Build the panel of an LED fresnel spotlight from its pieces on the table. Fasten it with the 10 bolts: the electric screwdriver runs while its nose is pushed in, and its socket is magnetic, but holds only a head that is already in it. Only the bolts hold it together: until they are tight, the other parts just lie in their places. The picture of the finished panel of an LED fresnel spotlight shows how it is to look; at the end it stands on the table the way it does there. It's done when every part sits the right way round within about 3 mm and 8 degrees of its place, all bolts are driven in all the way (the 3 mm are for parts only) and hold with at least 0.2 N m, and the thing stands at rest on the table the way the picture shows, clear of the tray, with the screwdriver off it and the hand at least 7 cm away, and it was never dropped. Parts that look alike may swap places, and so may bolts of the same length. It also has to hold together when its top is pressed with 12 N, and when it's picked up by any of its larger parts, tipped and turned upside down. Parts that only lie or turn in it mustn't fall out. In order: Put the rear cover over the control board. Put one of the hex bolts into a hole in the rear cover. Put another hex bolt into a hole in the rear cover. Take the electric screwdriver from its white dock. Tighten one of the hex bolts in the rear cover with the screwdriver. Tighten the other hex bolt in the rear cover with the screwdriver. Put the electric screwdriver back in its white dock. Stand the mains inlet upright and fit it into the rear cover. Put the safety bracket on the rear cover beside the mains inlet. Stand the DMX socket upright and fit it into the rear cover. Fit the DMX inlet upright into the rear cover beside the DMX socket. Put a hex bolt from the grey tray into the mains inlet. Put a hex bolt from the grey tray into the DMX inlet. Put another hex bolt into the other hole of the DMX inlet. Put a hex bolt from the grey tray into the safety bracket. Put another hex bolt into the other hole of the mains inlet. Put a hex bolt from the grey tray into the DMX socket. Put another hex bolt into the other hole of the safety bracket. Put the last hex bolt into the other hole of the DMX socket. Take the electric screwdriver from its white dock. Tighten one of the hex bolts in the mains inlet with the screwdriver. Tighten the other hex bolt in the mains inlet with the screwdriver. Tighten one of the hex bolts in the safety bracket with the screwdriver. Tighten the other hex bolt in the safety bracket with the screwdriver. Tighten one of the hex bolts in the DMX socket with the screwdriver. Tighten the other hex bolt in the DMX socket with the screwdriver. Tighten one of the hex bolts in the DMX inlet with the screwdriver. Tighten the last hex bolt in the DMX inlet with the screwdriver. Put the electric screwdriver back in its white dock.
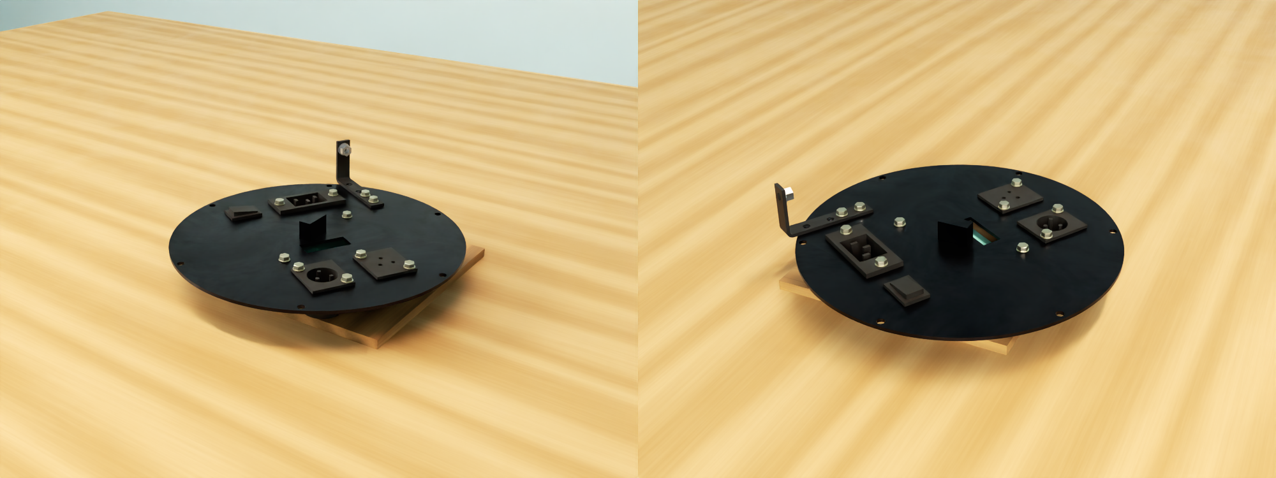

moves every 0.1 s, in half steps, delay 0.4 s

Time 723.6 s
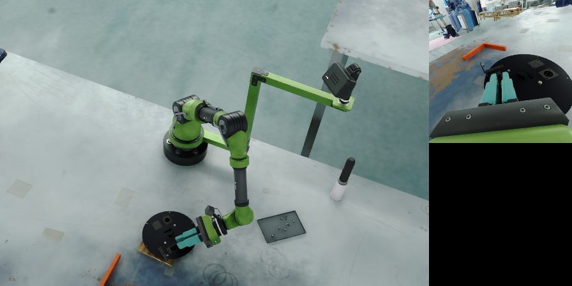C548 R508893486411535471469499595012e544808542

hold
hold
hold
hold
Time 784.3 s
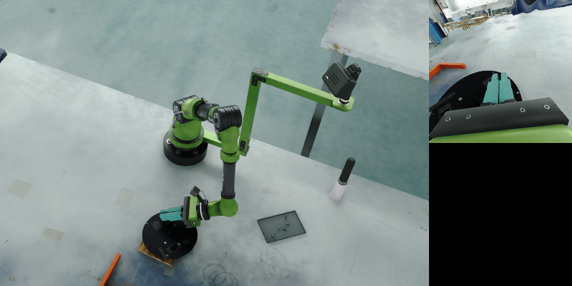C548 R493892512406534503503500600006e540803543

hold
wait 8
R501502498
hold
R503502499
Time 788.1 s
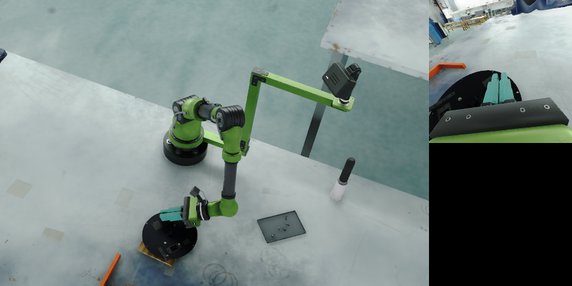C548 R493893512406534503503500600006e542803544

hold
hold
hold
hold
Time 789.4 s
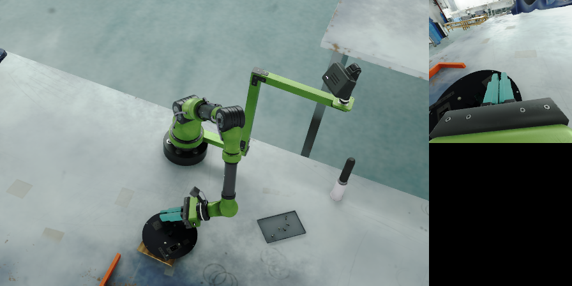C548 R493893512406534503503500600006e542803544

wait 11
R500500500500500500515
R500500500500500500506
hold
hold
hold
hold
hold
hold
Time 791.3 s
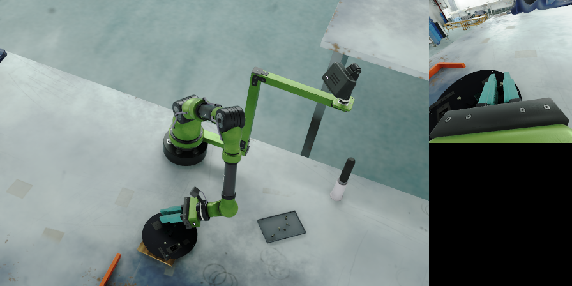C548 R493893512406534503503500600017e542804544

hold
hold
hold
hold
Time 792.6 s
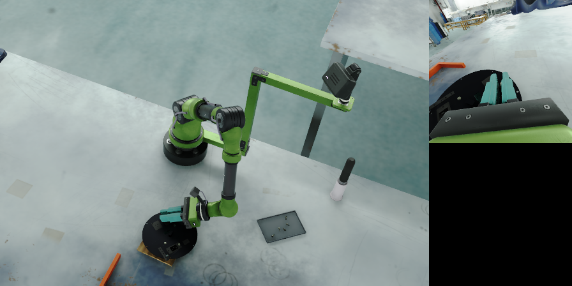C548 R493893512406534503503500600012e542804544

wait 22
R500498500
R500484500e490488505
R507470498501500498500e479476511
R527464496506498490500
R553466490514494480505
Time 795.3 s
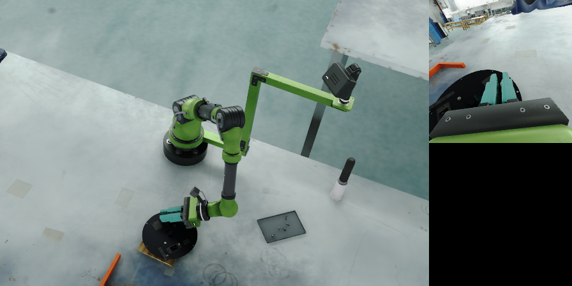C548 R493893512406534503503500600012e542804544

R580470488520490469500
R597474488523488462500
R604482486523484457500
R608490486523482457503
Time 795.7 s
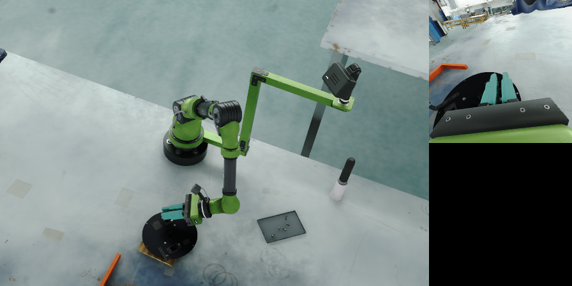C548 R495888511407537503502499600012e539799546

R609498488523480457500
R611504491520480458500
R614506494518478458500
R615508495516476457500
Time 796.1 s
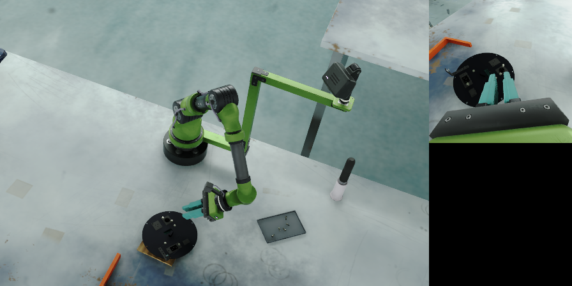C548 R515883508420560502490484598017e535791554

R614510492515476456500
R614512494512476457503
R615516497509474459500
R613524501508474458500
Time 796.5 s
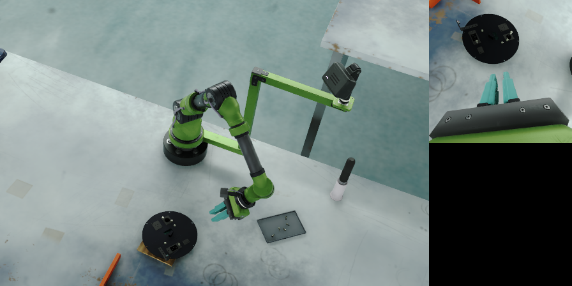C548 R539883506442582502469475592015e534790554

R609534501505474459500
R601542500502476462500
R587546501501480468500
R568544502501484475500
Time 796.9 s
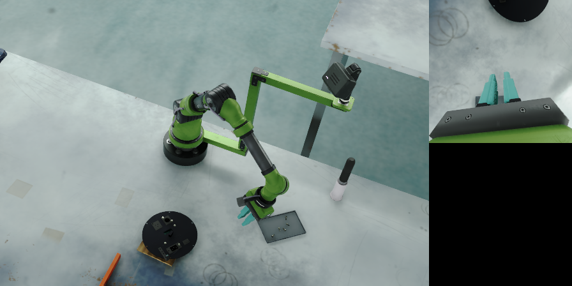C548 R564885505469595503445480581018e534792552

R538540502499490485500
R513534501
R500520500
hold
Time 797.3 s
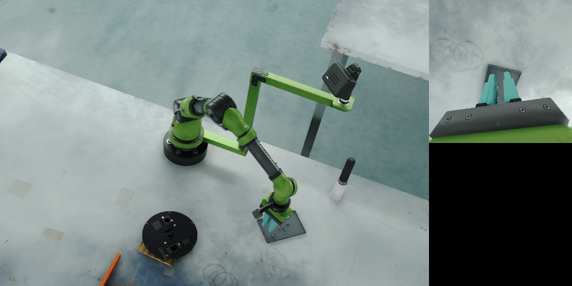C548 R585893506496600502428495569018e535797546

hold
hold
hold
hold
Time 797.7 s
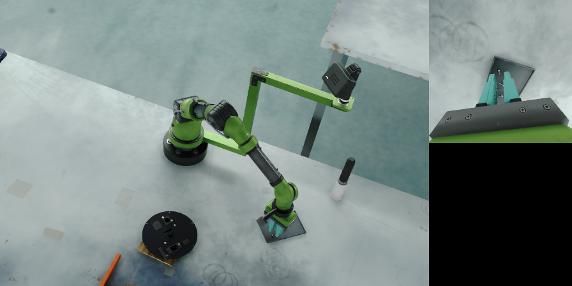C548 R591899506502600502425500566018e536800543

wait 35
R500502500500500500495
R500504500500498500500
R500504500500496500500
R501506498501496498500
R501506498503496499497
R501506498502494501500
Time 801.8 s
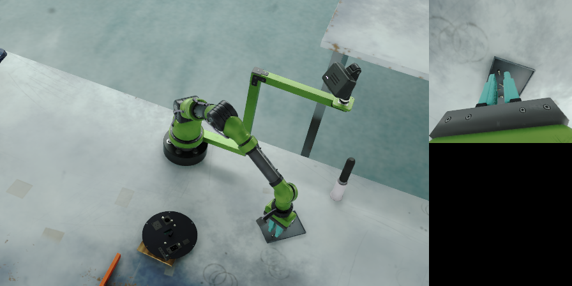C548 R590899506502600502425500566018e536800543

R500506500500494500500
R500508500
R498510499500498500500
R498512499
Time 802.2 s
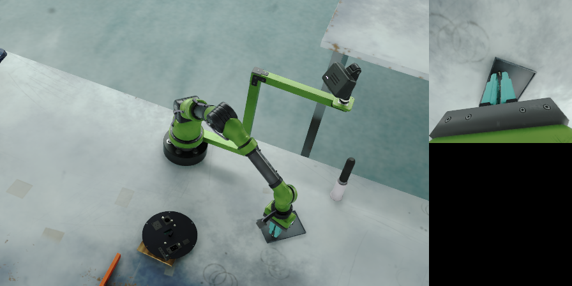C548 R590901506502600503423500564010e536801542

R500512500
hold
R500502500500500500497
hold
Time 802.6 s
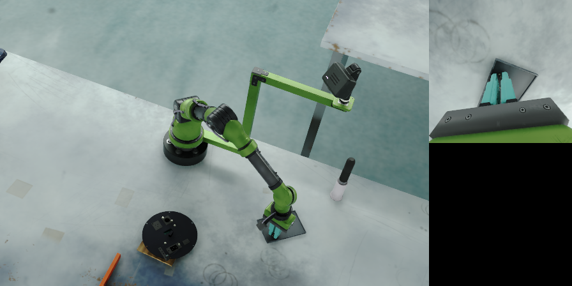C548 R590903505502600503421500561010e536802541

hold
hold
R500502500500500500497
hold
hold
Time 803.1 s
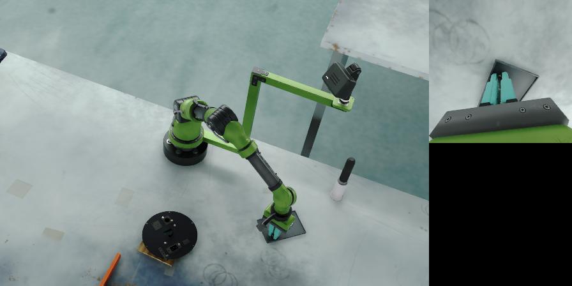C548 R590904505502600503421500562010e536803541

R500502500500500500505
hold
hold
hold
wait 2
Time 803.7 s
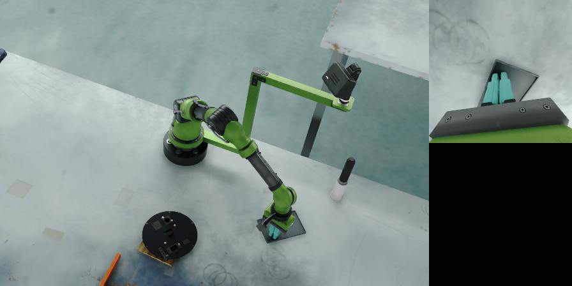C548 R590904505502600503421500562006e536803541

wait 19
R500496500
R499486502
R498484512
R496490526
R495496535
R495498536
R496502528
R498508516
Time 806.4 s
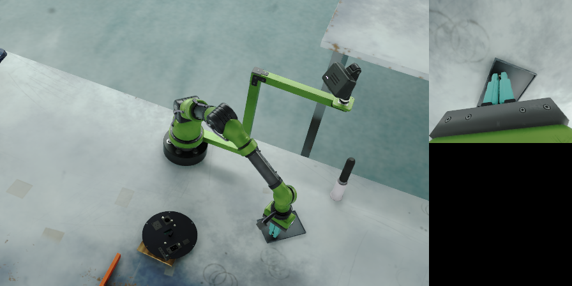C548 R590902507502600503421500562006e536801542

R500512506
R500514500500500500514
R499510497500500500509
hold
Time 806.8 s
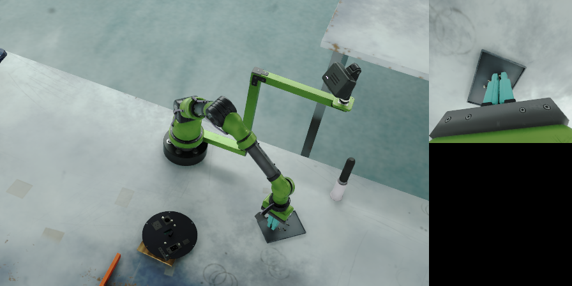C548 R589901513502600503421500562006e535798545

R500502500
hold
R495500496
R489500489
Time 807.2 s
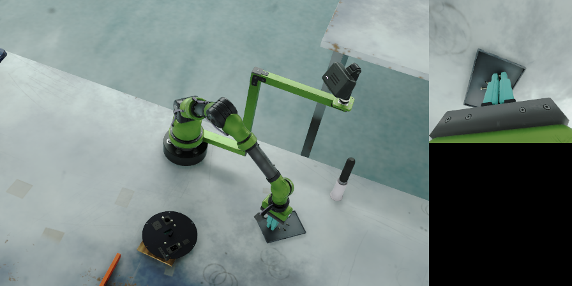C548 R589903514502600503421500561012e535799545

R485498484
R486498482
R491498486
hold
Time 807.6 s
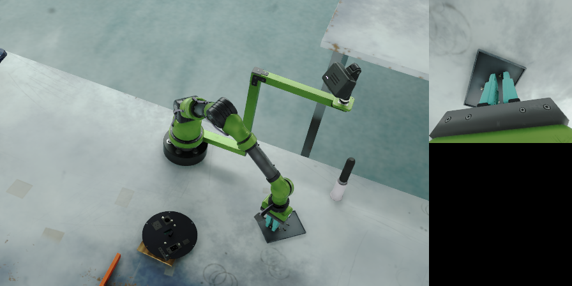C548 R589904514502600503421500561015e535799545

hold
hold
hold
hold
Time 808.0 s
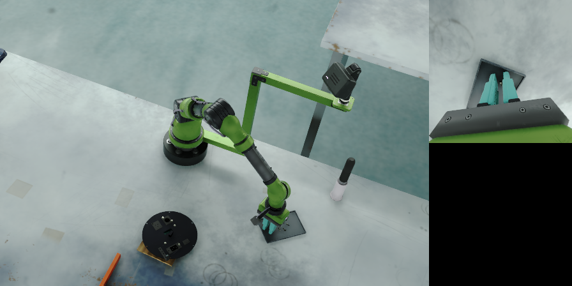C548 R586903510502600503421500562015e533799544

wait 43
R500500500500500500495
R502502501
R502504501500498500500
R500502500500498500504
hold
R500502500500500500497
hold
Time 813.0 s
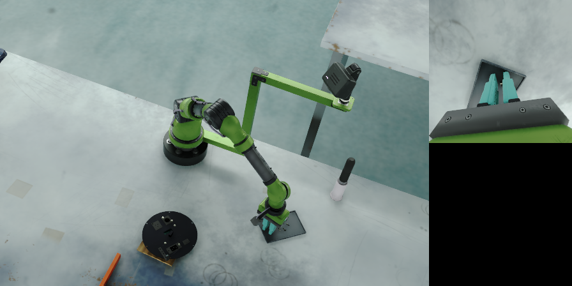C548 R586903510502600503421500561015e533799543

hold
hold
R500500500500500500497
hold
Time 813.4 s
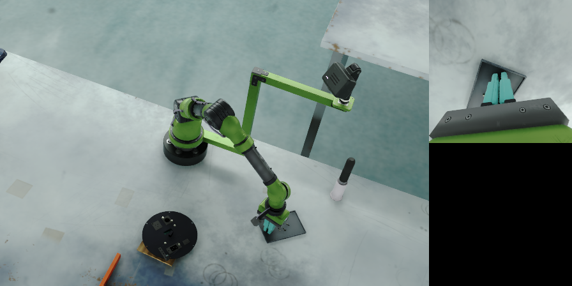C548 R586904510502600503421500561006e533799543

hold
R500502500500500500505
Re493502495
hold
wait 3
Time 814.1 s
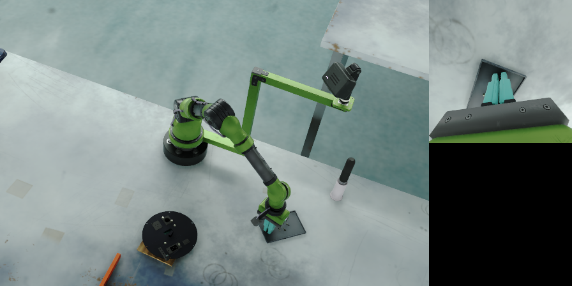C548 R586904510502600503421500561006e533799543

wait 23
R500498500
R500486500
R494470498499502502500
R470470489496508509500
R443476476494514521500
R418484468493520534500
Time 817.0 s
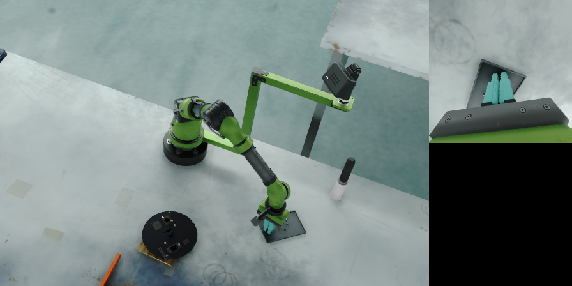C548 R586903510502600503421500561006e533799543

R401486462491522539500
R394488459489524541500
R392486458484524541500
R392486458482524540500
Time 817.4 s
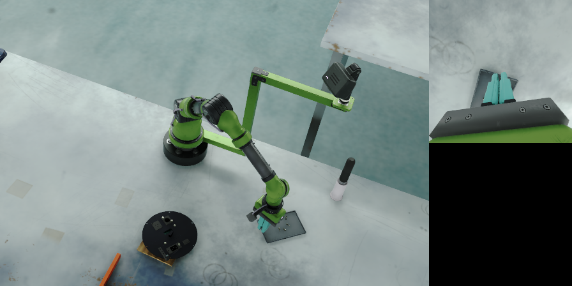C548 R577897507492600500426494567006e532796546

R393486461482524540500
R393488461481522540500
R394488464479520539500
R391486467479518539500
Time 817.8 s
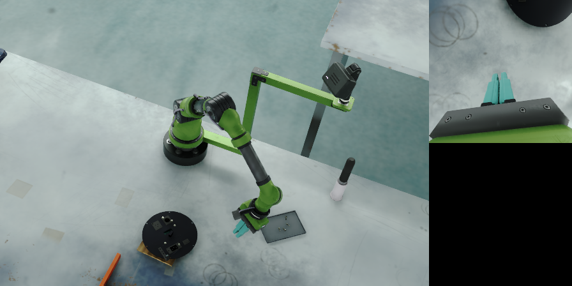C548 R557895499466594496440482578006e534795547

R391486467476518540500
R393484467474516539500
R396482469472514539500
R401484473473512537500
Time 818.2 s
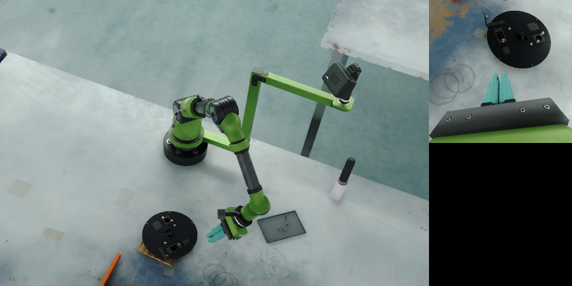C548 R531892490436577491463480591006e536797546

R407486475474512533500
R426496480479508526500
R452508486487506518500
R477520493493502508500
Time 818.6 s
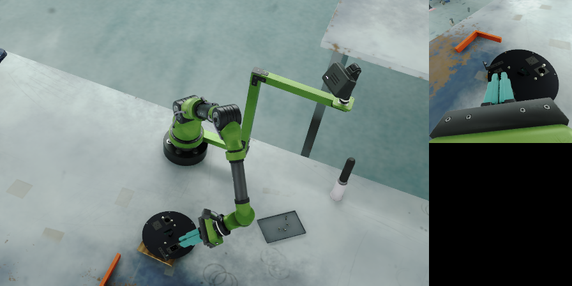C548 R511889484418556488477488597006e539802543

R493524497
R499518502500500500500
hold
hold
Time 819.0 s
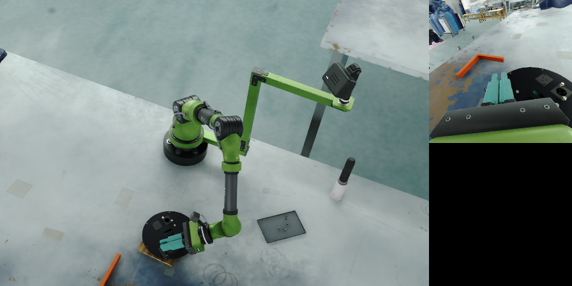C548 R495888480408537487485499599006e541809539

hold
R500500500
hold
hold
hold
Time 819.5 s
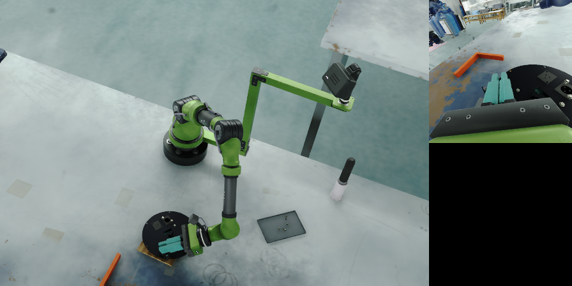C548 R494891480408536486485500599006e542811537

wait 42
R501500498
R499500497502500501500
hold
hold
hold
hold
hold
hold
hold
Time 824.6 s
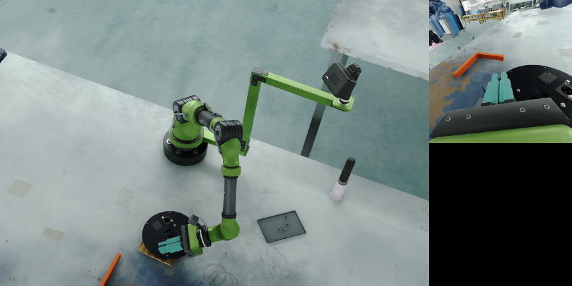C548 R494891479408536487485499599006e541812537

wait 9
R500502500
R500504500
R500506500
R500506500
R500504500
R501504498
R501504498
R500504500
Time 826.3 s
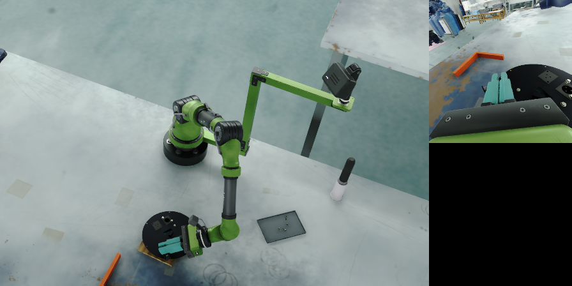C548 R494892479408536487485499599006e542812537

hold
R500502500
hold
hold
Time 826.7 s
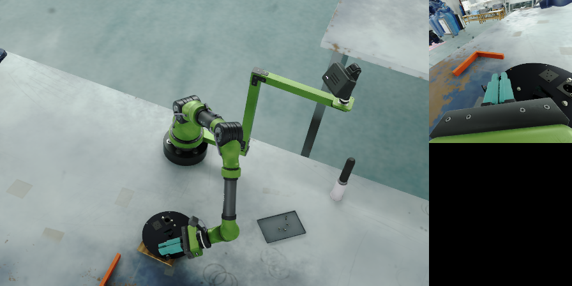C548 R494893479408536487485499599006e542813536

Re511502504
hold
hold
hold
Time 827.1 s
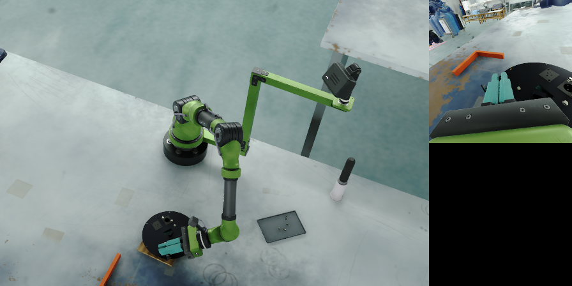C548 R494893479408536487485499599006e542813536

hold
hold
hold
hold
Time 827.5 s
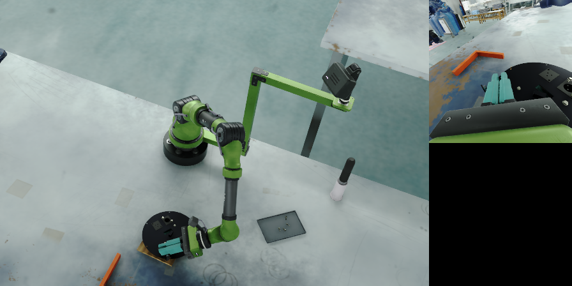C548 R494893479408536487485499599006e543814537

hold
hold
hold
R500500500500500500514
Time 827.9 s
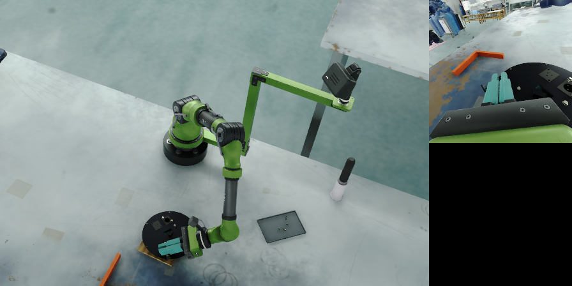C548 R494893479408536487485499599006e543814537

R500500500500500500506
hold
hold
R500500500500500500495
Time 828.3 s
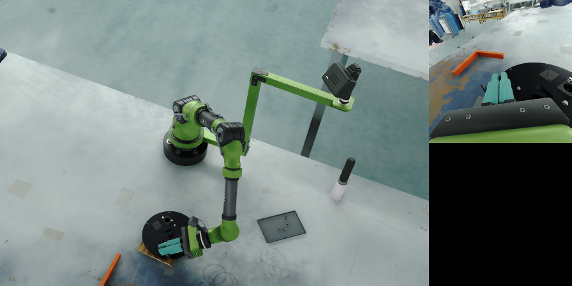C548 R494893479408536487485499599006e543814537

R500500500500500500495
hold
hold
hold
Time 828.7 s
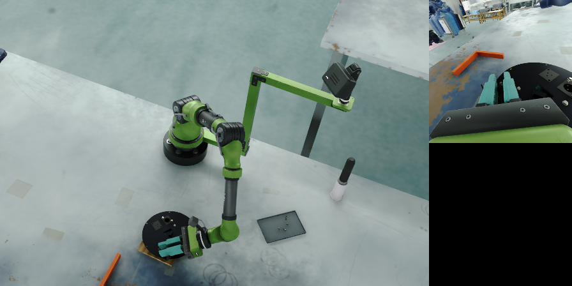C548 R494893479408536487485499599012e543814537

hold
hold
hold
hold
